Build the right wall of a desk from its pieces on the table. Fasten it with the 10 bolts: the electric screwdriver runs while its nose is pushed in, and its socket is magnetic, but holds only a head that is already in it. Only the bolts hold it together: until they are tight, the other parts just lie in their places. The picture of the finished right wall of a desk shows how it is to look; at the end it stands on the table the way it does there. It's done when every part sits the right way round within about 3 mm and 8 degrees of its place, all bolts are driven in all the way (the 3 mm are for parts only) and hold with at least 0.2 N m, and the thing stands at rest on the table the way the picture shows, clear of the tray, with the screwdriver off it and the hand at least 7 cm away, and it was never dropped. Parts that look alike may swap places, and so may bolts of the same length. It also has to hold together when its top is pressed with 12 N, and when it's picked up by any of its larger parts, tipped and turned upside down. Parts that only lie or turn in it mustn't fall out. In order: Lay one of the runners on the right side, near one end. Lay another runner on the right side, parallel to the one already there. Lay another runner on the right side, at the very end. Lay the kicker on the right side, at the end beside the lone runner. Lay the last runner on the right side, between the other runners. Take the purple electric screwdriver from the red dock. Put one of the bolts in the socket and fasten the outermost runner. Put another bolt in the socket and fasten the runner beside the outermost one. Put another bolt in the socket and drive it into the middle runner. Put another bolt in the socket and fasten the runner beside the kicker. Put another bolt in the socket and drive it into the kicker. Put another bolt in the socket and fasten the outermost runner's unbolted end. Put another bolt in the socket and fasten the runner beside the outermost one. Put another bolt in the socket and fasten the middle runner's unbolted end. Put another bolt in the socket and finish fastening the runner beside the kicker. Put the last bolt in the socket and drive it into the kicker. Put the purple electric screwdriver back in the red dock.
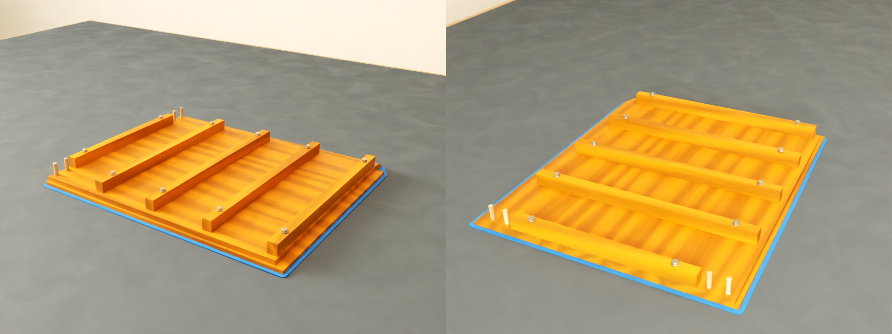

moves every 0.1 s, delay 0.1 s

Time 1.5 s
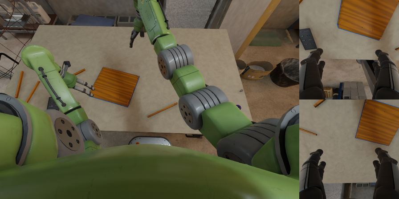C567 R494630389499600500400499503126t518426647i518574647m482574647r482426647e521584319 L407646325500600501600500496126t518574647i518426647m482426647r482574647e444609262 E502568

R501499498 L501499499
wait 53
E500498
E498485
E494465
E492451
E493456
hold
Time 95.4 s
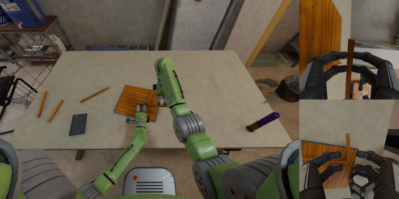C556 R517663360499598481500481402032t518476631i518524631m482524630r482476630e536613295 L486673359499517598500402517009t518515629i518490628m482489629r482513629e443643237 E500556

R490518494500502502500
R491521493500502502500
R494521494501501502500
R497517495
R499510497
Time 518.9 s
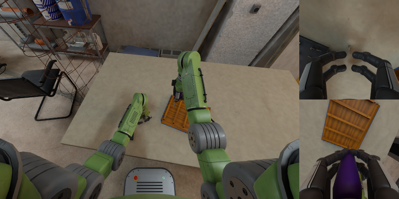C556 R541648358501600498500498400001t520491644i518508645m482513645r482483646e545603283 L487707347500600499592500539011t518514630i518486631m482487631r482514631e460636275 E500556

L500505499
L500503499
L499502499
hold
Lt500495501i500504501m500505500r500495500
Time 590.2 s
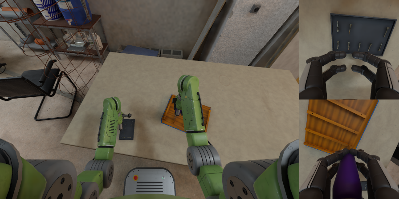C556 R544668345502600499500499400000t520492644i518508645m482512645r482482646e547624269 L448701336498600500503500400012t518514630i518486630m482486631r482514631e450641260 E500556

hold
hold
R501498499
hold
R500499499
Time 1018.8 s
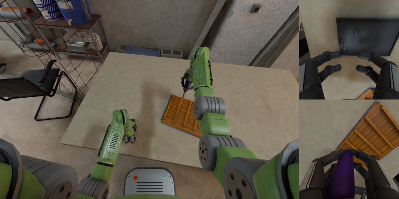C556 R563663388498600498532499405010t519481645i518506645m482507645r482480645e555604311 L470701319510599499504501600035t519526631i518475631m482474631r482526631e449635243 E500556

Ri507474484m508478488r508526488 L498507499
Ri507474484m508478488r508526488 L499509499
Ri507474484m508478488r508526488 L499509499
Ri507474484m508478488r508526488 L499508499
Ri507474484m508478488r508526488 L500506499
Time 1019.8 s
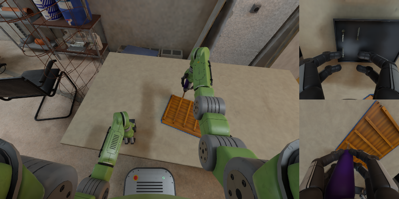C556 R563663389498600498532499405010t519481645i518506645m482507645r482480645e555604311 L469707319510600499503500600034t519526631i518475629m482474631r482526631e449636243 E500556

Ri507474484m508478488r508526488 Lt500489500i500509502m500510500r500490500
Ri507474484m508478488r508526488 Lt500488500i500510502m500512500r500488500
Ri507474484m508478488r508526488 Lt500501499i500500501m500501499r500498499
Ri507474484m508478488r508526488 Lt500501498i500502498m500503498r500496497
Ri507474484m508478488r508526488 L500500499t500500499i500503498m500504498r500496498
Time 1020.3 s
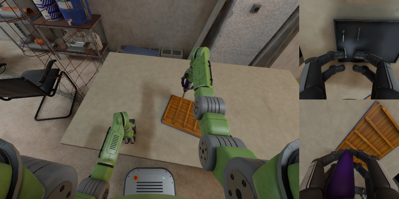C556 R563663389498600498532499405010t519481645i518506645m482507645r482480645e555604311 L469707319510600499503500600016t519516631i518484630m482483630r482516631e449636242 E500556

Ri507474484m508478488r508526488 Lt500497499r500495498
Ri507474483m508478487r508526488 Lt500497500
Ri507474483m508478487r508526488 Lt500497500i500503500m500503500r500497500
Ri507474484m508478488r508526488
Ri507474484m508478488r508526488 Lt500498500i500503500m500503500r500497500
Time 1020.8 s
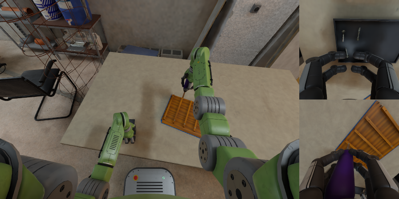C556 R563663388498600498532499405010t519481645i518506645m482507645r482480645e555604311 L469707319510599499503500600012t519515629i518487628m482487628r482512628e449636242 E500556

Ri507474484m508478488r508526488 Lt500498500i500503500r500497500
Ri507474483m508478487r508526488 L500501499t500497499m500503499
Ri507474483m508478487r508526488 L500502499t500500501i500498502m500497502r500503502
Ri508474484m508478488r508526488 L499502499r500504502
Ri508474484m508478488r508526488 L499502499i500497502
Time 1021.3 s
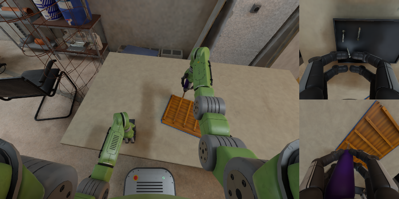C556 R563663388498600498532499405010t519481645i518506645m482507645r482480645e555604311 L469707319510600500503500600006t519512629i518490629m482490628r482509629e449636242 E500556

Ri508474483m508478487r508526488 Lt500496501i500502502m500504501r500496501
Ri508474483m508478487r508526488 Lt500495501i500503502
Ri508474483m508478487r508526488
Ri508474484m508478488r508526488 Lt500496501i500504501m500505500r500495500
Ri508474484m508478488r508526488 Lt500497501i500504501m500504500
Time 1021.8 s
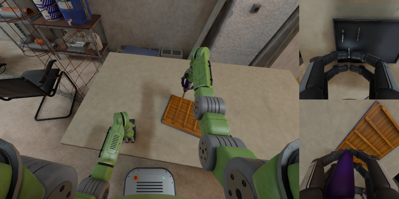C556 R563663389498600498532499405010t519481645i518506645m482507645r482480645e555604311 L469707319510600499503500600000t519508630i518492630m482492631r482508631e449636243 E500556

Ri508474483m508478487r508526488 Lt500501500i500501500m500501499r500499499
Ri508474483m508478487r508526488 Lt500500499i500504498m500504497r500496497
Ri508474483m508478487r508526488 Lt500499498i500504497m500505496r500495496e500510500
Ri508474483m508478487r508526488e500500501 Lt500497499i500505498r500494497
Ri508474483m508478487r508526488
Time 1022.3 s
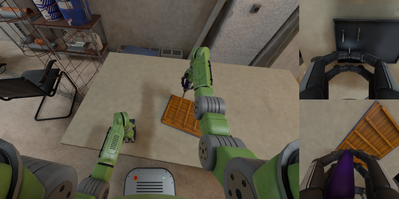C556 R563662389498600498532499405010t519481645i518506645m482507645r482480645e555604311 L469707319510600499503500600000t519507630i518493629m482494630r482506630e449636243 E500556

Ri508474483m508478487r508526488 Lt500498499i500504499
Ri508474484m508478488r508526488
Ri508474483m508478487r508526488
Ri508474483m508478487r508526488 L500494499
Ri508474483m508478487r508526488 L499481499
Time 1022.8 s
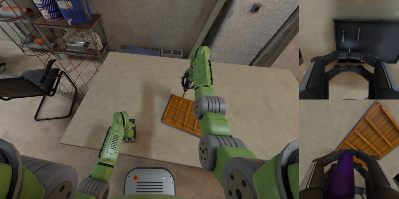C556 R563662389498600498532499405010t519481645i518506645m482507645r482480645e555603311 L469706319509600499503500600000t519506629i518493629m482494630r482505630e449636243 E500556

Ri508474483m508478487r508526488 L501472505500492500500
Ri508474483m508478487r508526488 L505473512498478501500
Ri508474483m508478487r508526488 L508482520498467502500
Ri508474483m508478487r508526488 L508493525497461503500
Ri508474483m508478488r508526488 L508499527497459503500
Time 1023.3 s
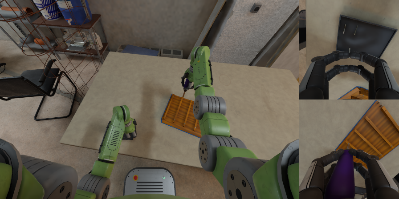C556 R563662389498600498532499405010t519481645i518506645m482507645r482480645e555603311 L471696324508600500476502597000t519507630i518494630m482494630r482505630e449635247 E500556

Ri508474483m508478488r508526488 L509500529498459502500i500504498m500505498
Ri508474483m508478487r508526488 L510501528500459502500
Ri508474483m508478487r508526488 L511501527500458502500
Ri508474483m508478488r508526488 L510501527500458501500
Ri508474483m508478488r508526488 L509501527501458501500
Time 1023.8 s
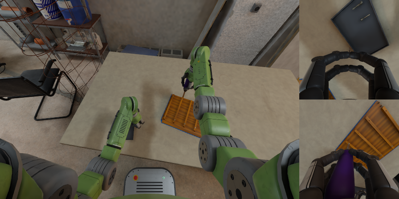C556 R563662388498600498532499405010t519481645i518506645m482507645r482480645e555603310 L476696338503600501416502555000t519507630i518494630m482494630r482506630e454636261 E500556

Ri508474483m508478488r508526488 L508507523501464501500
Ri508474483m508478487r508526488 L506516516501473501500
Ri508474483m508478487r508526488 L503522509501484500500
Ri508474483m508478488r508526488 L500522503
Ri508474483m508478488r508526488 L498516499
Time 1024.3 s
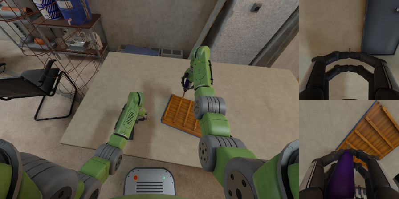C556 R563662388498600498532499405010t519481645i518506645m482507645r482480645e555604310 L480703348500600503400500502000t519507630i518494630m482494630r482506630e457636272 E500556

Ri508474483m508478488r508526488 L498507498
Ri508474483m508478488r508526488
Ri508474483m508478488r508526488 L499499498501500500500
Ri508474483m508478488r508526488
Ri508474483m508478488r508526488 L500500499
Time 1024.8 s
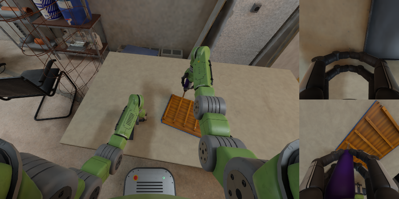C556 R563662388498600498532499405010t519481645i518506645m482507645r482480645e555604311 L479707348500600503400500501000t519507630i518494630m482494630r482506630e457637272 E500556

Ri508474483m508478488r508526488
Ri508474483m508478488r508526488
Ri508474483m508478488r508526488
Ri508474483m508478488r508526488 L499500499
Ri508474483m508478488r508526488 L499501499
Ri508474483m508478488r508526488 L499502499
Ri508474483m508478488r508526488 L499499499
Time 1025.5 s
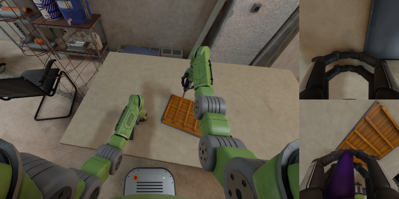C556 R563662388498600498532499405010t519481645i518506645m482507645r482480645e555604311 L480707348500600504400500501000t519506630i518494630m482494630r482506630e457637272 E500556

Ri508474483m508478488r508526488
Ri508474483m508478488r508526488 Lt500498499
Ri508474483m508478488r508526488
Ri508474483m508478488r508526488
Ri508474483m508478488r508526488
Ri508474483m508478488r508526488
Ri508474483m508478488r508526488
Ri508474483m508478488r508526488
Ri508474483m508478488r508526488
Ri508474483m508478488r508526488
Ri508474483m508478488r508526488
Ri508474483m508478488r508526488
Ri508474483m508478488r508526488 Li500504497
Ri508474483m508478488r508526488
Ri508474483m508478488r508526488
Ri508474483m508478488r508526488
Ri508474483m508478488r508526488
Ri508474483m508478488r508526488
Ri508474483m508478488r508526488
Ri508474483m508478488r508526488
Ri508474483m508478488r508526488
Ri508474483m508478488r508526488
Ri508474483m508478488r508526488 Lt500499500i500502499m500503499r500497499
Ri508474483m508478488r508526488 Lt500501500i500501500m500501500r500499500
Ri508474483m508478488r508526488 L499497499i500499500m500499500r500501500
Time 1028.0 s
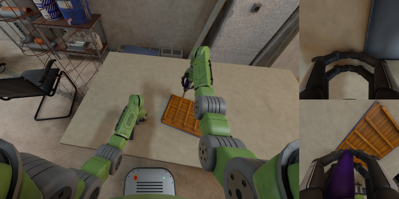C556 R563662388498600498532499405010t519481645i518506645m482507645r482480645e555604310 L480707348500600504400500501000t519506630i518494630m482493631r482506631e457637272 E500556

Ri508474483m508478488r508526488 L499493499t500502500i500498500m500498500r500502500
Ri508474483m508478488r508526488 L499487498499503500500t500503500i500497500m500498499r500502499
Ri508474483m508478488r508526488 L499481498499508500500t500506500i500493500m500494499r500507499
Ri508474483m508478488r508526488 L500482496499518501500t500505501m500494500r500506500
Ri508474483m508478488r508526488 L501488494499531501500
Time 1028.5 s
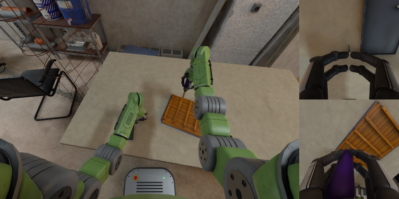C556 R563662388498600498532499405010t519481645i518506645m482507645r482480645e555604310 L479701348500600503400500509006t519511630i518490630m482489630r482510630e457636271 E500556

Ri508474483m508478488r508526488 L501494494499540502500i500498501
Ri508474483m508478488r508526488 L501497495499543502500t500501500r500501500
Ri508474483m508478488r508526488 L502499494499543502500
Ri508474483m508478488r508526488 L502500494499543501500
Ri508474483m508478488r508526488 L502501493498543501500
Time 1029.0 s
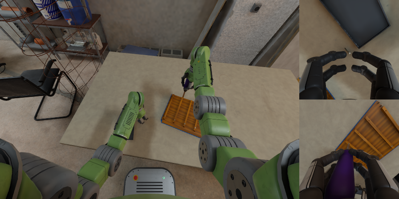C556 R563662388498600498532499405010t519481645i518506645m482507645r482480645e555603310 L480699346498600502431498573011t519514630i518486631m482486631r482514631e457635270 E500556

Ri508474483m508478488r508526488 L502499494499543501500
Ri508474483m508478488r508526488 L501499494499543501500
Ri508474483m508478488r508526488 L501500493499543500500
Ri508474483m508478488r508526488 L501501493499544500500
Ri508474483m508478488r508526488 L501500494499544500500
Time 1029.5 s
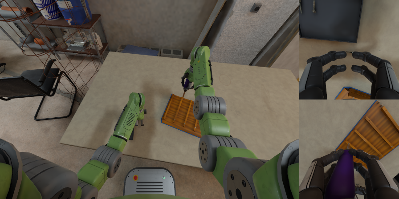C556 R563662388498600498532499405010t519481645i518506645m482507645r482480645e555603310 L481699344498600500503500600011t519514630i518486631m482486631r482514631e457634269 E500556

Ri508474483m508478488r508526488 L501500494499543500500
Ri508474483m508478488r508526488 L501500493499543500500
Ri508474483m508478488r508526488 L502499493499543500500
Ri508474483m508478488r508526488 L502499494499543499500
Ri508474483m508478488r508526488 L502500494499543499500
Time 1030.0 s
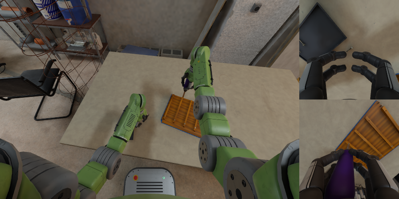C556 R563662388498600498532499405010t519481645i518506645m482507645r482480645e555603311 L483699341498600500573502569011t519514630i518486631m482486631r482514631e457632268 E500556

Ri508474483m508478488r508526488 L501500494499543499500
Ri508474483m508478488r508526488 L500500494499541499500
Ri508474483m508478488r508526488 L500501494499536499500
Ri508474483m508478488r508526488 L500501495499525499500
Ri508474483m508478488r508526488
